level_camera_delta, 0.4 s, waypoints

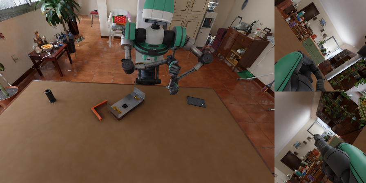R 322 414 665, 60 -8 -80, -80 -14 -59, 0, tips 66 94 80, 21 36 68, 5 32 57, -11 29 53, -28 35 67. L 276 608 706, -84 -17 -52, -54 7 84, 0, tips 17 -40 106, 19 -51 108, 7 -44 64, -10 -42 57, -21 -41 52. Base. Camera 1515, 5 68 74, 100 -7 0

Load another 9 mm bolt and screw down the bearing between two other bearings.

R500500500500500500500t498501500i500501496m500503499r499502498l500501496 L500496500500500500500t500495498i501505497m500499500r500500499l500499499 B500500500
